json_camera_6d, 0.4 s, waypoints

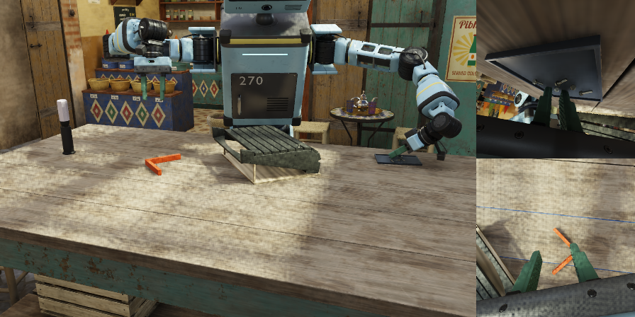R -270 -199 1371, 0 100 6, -100 0 1, 44. L 561 -16 1541, -56 44 70, -68 24 -69, 13. Base. Camera 498, -1 -95 -32
{"right": {"position": [-0.270, -0.199, 1.371], "rotation": [-0.011, 0.057, -0.998, -1.000, 0.004, 0.011], "gripper": 0.044}, "left": {"position": [0.561, -0.016, 1.541], "rotation": [0.475, 0.864, -0.169, -0.679, 0.238, -0.694], "gripper": 0.013}, "base": [0.000, 0.000, 0.000]}

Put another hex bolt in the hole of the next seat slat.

{"right": {"position": [-0.270, -0.199, 1.371], "rotation": [-0.002, 0.055, -0.998, -1.000, 0.007, 0.003], "gripper": 0.044}, "left": {"position": [0.560, -0.014, 1.541], "rotation": [0.476, 0.862, -0.171, -0.683, 0.240, -0.690], "gripper": 0.013}, "base": [0.000, 0.000, 0.000]}
